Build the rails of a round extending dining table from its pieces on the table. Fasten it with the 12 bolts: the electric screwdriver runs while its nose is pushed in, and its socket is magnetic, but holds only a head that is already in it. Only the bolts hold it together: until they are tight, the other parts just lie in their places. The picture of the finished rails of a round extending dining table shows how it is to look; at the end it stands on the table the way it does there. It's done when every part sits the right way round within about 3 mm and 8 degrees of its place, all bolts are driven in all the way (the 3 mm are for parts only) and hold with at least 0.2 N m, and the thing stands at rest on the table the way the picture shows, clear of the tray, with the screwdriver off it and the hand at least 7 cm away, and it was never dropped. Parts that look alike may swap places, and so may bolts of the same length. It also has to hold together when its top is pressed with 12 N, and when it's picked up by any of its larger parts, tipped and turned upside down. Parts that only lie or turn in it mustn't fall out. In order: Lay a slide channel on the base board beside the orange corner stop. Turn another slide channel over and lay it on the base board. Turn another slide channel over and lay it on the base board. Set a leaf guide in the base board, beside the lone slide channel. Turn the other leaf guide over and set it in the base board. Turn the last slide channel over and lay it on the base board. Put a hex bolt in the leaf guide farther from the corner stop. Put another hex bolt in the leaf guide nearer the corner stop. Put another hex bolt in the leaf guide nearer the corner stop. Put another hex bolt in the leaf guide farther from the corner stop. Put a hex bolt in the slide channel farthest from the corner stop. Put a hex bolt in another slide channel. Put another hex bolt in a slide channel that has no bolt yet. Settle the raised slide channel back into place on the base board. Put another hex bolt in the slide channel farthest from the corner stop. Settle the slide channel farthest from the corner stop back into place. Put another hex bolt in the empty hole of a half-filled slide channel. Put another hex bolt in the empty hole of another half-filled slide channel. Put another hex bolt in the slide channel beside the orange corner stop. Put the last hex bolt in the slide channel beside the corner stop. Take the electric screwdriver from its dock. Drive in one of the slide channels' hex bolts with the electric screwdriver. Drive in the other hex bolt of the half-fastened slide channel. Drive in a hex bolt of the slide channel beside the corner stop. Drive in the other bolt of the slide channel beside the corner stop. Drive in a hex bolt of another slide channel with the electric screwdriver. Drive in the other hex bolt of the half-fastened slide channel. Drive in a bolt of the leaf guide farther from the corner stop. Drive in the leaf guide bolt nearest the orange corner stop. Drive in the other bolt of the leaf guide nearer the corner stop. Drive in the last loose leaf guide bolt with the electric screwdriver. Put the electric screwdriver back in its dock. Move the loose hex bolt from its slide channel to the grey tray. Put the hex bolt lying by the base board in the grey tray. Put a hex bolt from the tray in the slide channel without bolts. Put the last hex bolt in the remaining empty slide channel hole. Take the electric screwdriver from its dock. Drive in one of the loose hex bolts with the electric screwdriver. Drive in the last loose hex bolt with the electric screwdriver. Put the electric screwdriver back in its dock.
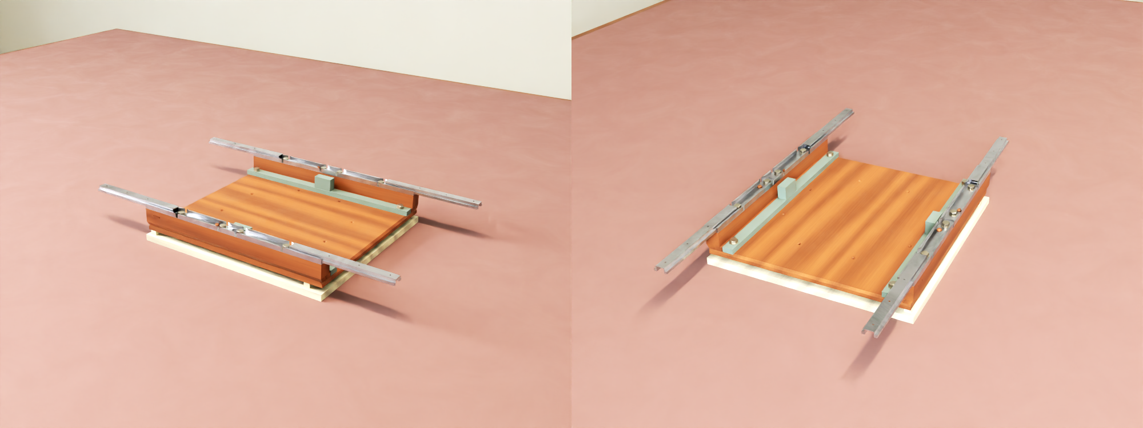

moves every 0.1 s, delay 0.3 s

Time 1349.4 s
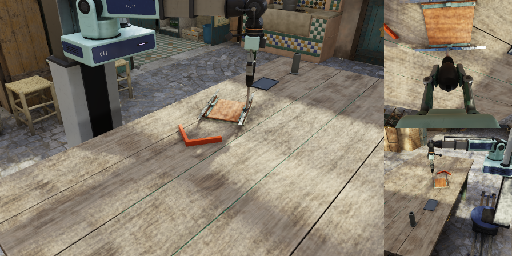C530 R556603540500600500533500594037e533547549

R500503501
R500504500
R500504500
R500504500
hold
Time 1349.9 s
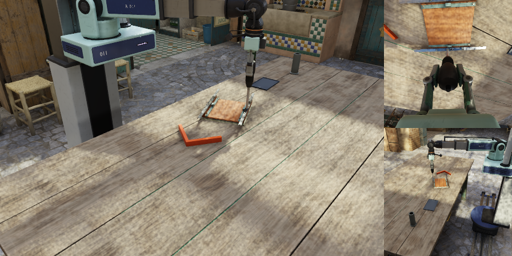C530 R556604541500600501533499594037e533547549

hold
R500504501
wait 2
R500504500
hold
R500505500
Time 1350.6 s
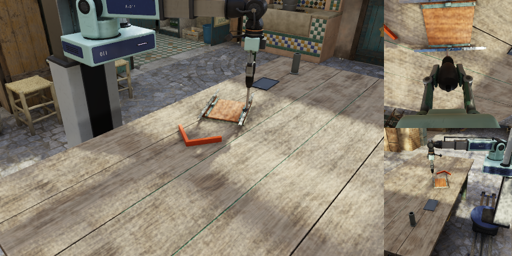C530 R556604541500600501533499594037e533548549

hold
hold
hold
hold
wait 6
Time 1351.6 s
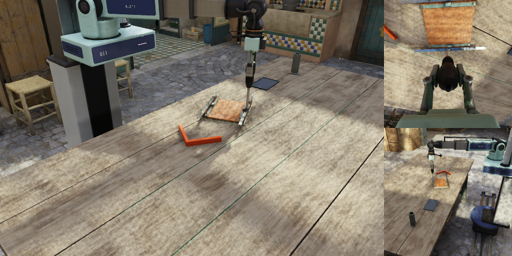C530 R556604541500600501533499594037e533548549

hold
hold
R500504500
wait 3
R500505500
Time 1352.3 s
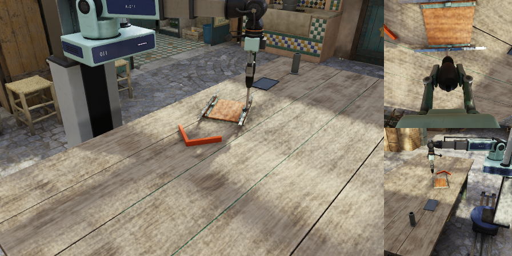C530 R556604541500600501533499594037e533548549

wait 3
R500504501
hold
hold
R500505500
hold
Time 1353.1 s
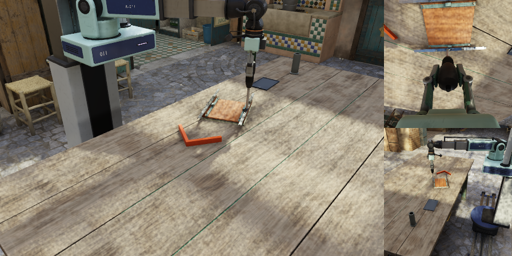C530 R556604541500600501533499594037e533548549

hold
hold
R500504500
hold
hold
R500505500
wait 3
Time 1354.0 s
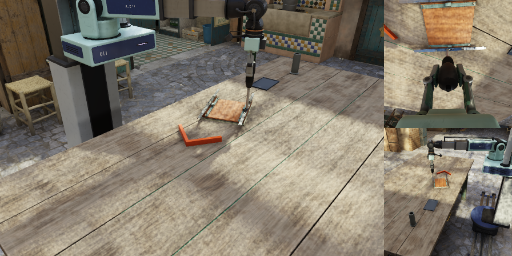C530 R556604541500600501533499594037e533548549

R500504501
hold
hold
R500505500
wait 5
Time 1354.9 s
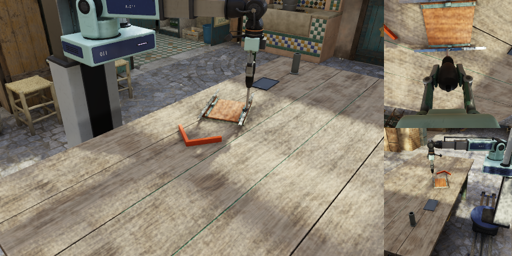C530 R556604541500600501533499594037e533548549

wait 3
R500504500
R500502501
R500499500
R500494500
R500490500
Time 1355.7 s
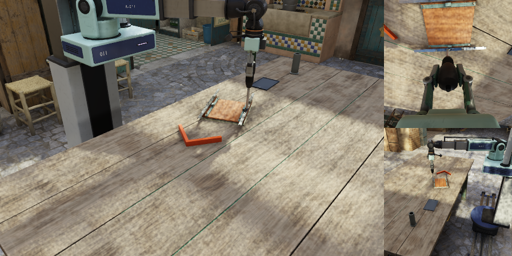C530 R556604541500600501533499594037e533548549

R500488500
R500487500
hold
R500495500
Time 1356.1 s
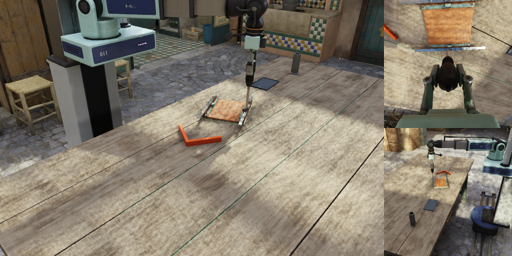C530 R556602541500600501533499594037e533547549

hold
hold
hold
hold
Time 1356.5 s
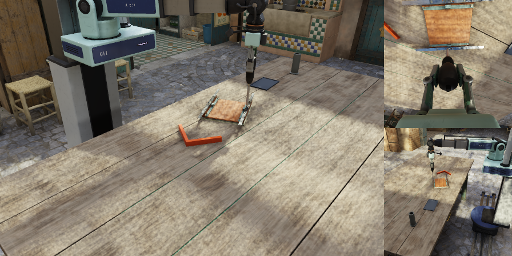C530 R556600541500600501533499594037e533544549

hold
hold
hold
hold
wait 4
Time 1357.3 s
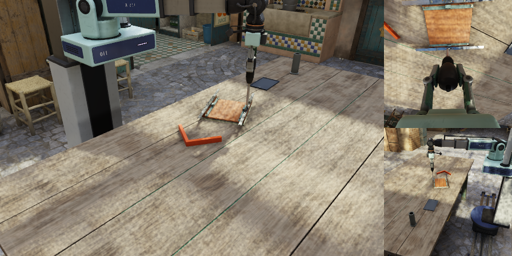C530 R556600541500600501533499594037e533544549

hold
hold
hold
hold
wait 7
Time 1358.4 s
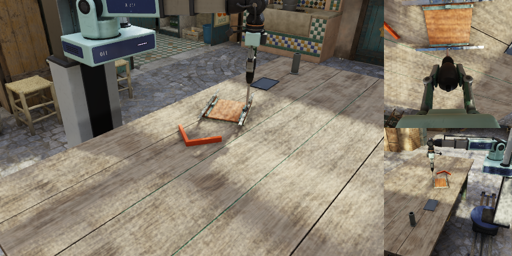C530 R556600541500600501533499594037e533544549

hold
hold
hold
hold
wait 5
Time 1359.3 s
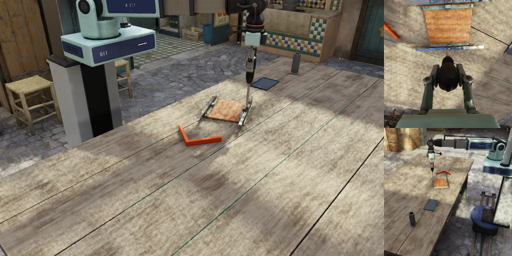C530 R556600541500600501533499594037e533544549

hold
hold
hold
hold
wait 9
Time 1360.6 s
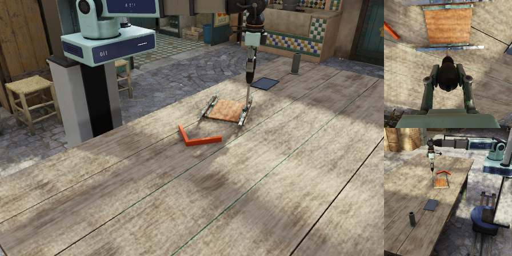C530 R556600541500600501533499594037e533544549

hold
hold
hold
hold
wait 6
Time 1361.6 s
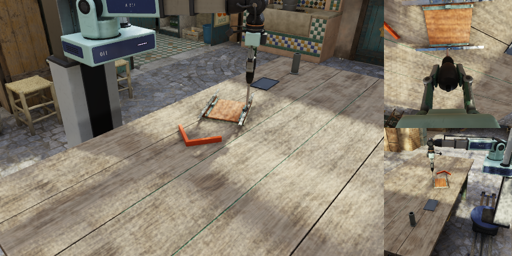C530 R556600541500600501533499594037e533544549

hold
hold
hold
hold
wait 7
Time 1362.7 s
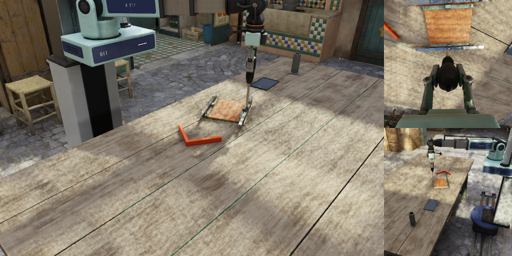C530 R556600541500600501533499594037e533544549

hold
hold
hold
hold
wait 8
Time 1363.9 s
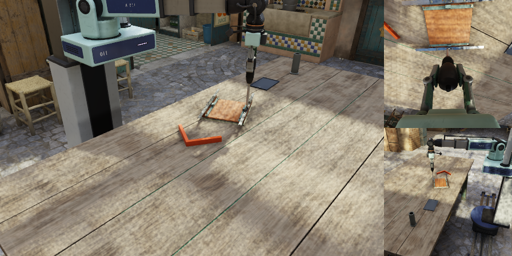C530 R556600541500600501533499594037e533544549

hold
hold
hold
hold
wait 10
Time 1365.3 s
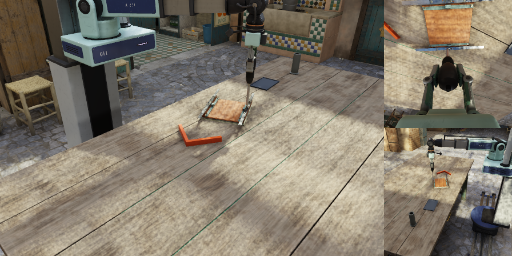C530 R556600541500600501533499594037e533544549

hold
hold
hold
hold
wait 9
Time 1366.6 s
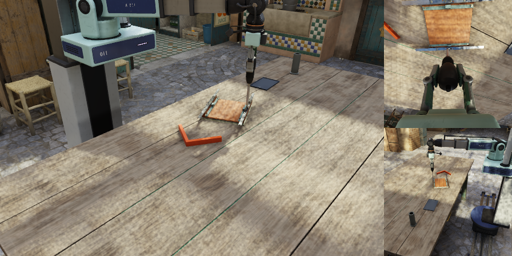C530 R556600541500600501533499594037e533544549

hold
hold
hold
hold
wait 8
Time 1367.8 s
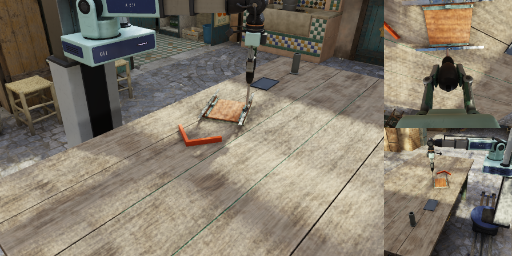C530 R556600541500600501533499594037e533544549

hold
hold
hold
hold
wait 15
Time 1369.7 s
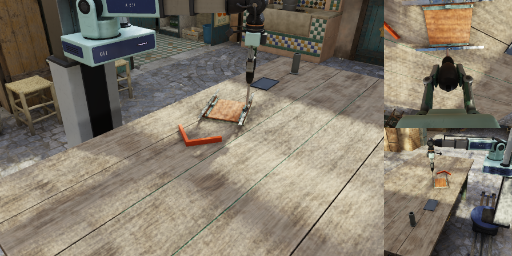C530 R556600541500600501533499594037e533544549

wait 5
R500501500
R500504499
hold
hold
hold
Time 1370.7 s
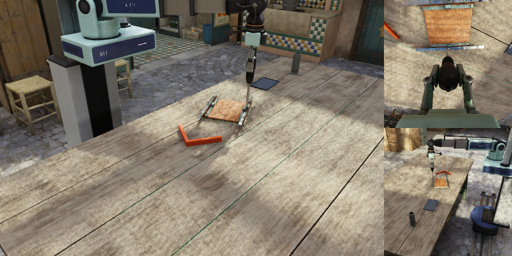C530 R556600541500600501533499594037e533544549

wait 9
R500500500
R500502500
R500503500
R500504500
R500503500
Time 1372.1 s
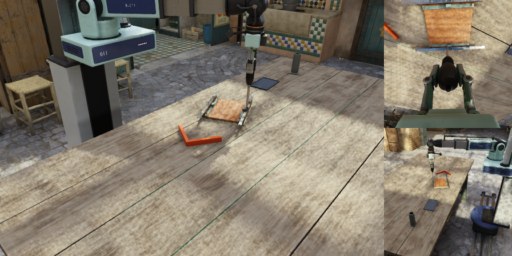C530 R556601540500600501533499594037e534545549

R500503500
R500502500
hold
hold
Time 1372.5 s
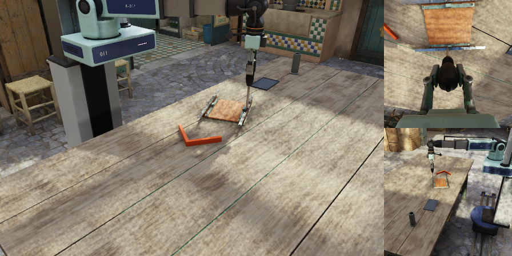C530 R556602540500600501533499594037e534546549

hold
hold
hold
hold
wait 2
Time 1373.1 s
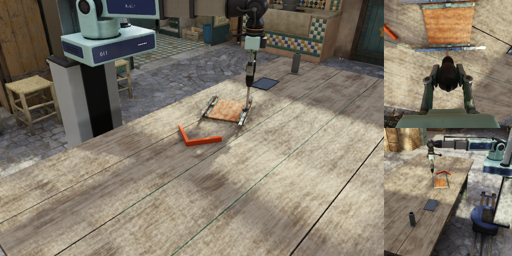C530 R556603540500600501533499594037e534547549

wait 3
R500501501
R500503501
R500504501
R500505500
hold
hold
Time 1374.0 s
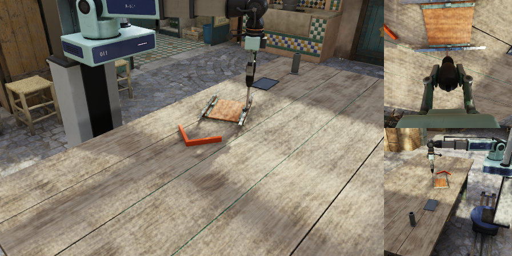C530 R556603540500600501533499594037e534547549

R500503500
R500504500
hold
R500504500
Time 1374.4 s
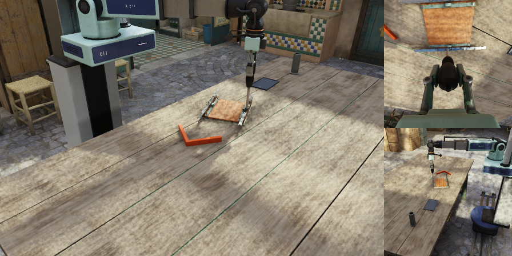C530 R556604540500600501533499594037e534547549

R500504500
hold
R500505500
R500504500500500500500
hold
R500504500
hold
R501505500
